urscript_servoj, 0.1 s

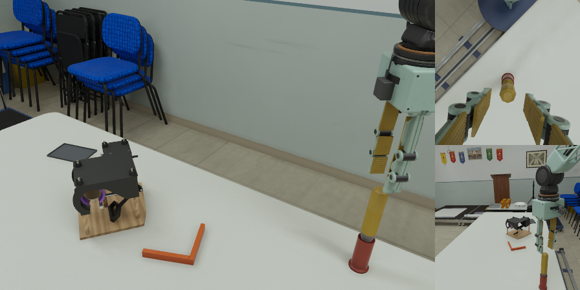R joints 50 9 125 0 46 3, 365 -395 1039, -1 0 -100, 80 60 0, 59. Torso joints 6. Base. Camera 1094 -342 1461, -73 -47 -49, -55 83 2
servoj([0.8670, 0.1581, 2.1747, -0.0008, 0.8110, 0.0604])
rq_move(170)
set_torso([0.006])
set_base([0.000, 0.000, 0.0000])

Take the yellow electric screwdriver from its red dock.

servoj([0.8649, 0.1960, 2.2116, 0.0003, 0.7375, 0.2249])
rq_move(182)
set_base([0.000, 0.000, -0.0001])
